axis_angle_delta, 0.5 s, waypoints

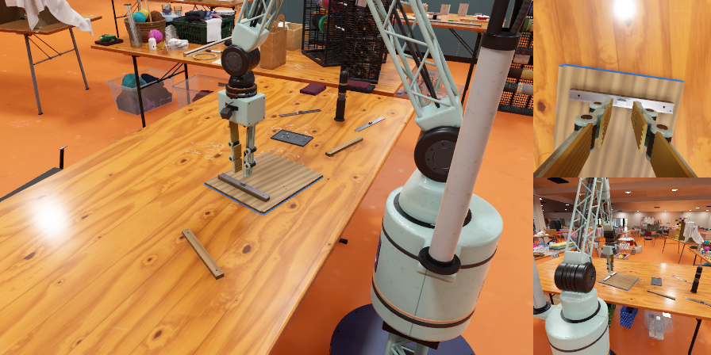R 590 35 90, 1 0 -100, 97 -25 1, 34. Base. Camera -5 1043 728, 39 -77 -50, -89 -46 1

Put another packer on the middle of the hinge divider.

position: -0.1 0.8 0.5; rotation: 0.00 0.05 -1.00 2.5; gripper: 5.0
base: 0.0 0.0 0.0
